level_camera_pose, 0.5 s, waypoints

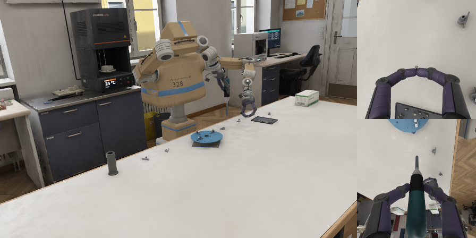R 248 374 1619, 40 91 14, -33 0 94, 24, tips 0 -20 145, 0 21 146. L 406 580 1738, -9 76 -64, -71 41 58, 0, tips 0 7 129, 0 -6 130. Base. Camera 643, -2 31 95, 100 7 0
R562594655540591514467500594024t500500500i500500500 L601645685491576436429541558000t500500500i500500500 B500500500

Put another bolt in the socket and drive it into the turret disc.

R562593655540591514467500594009t500527487i500459477 L581641672489540409407529524000t500498499i500503497
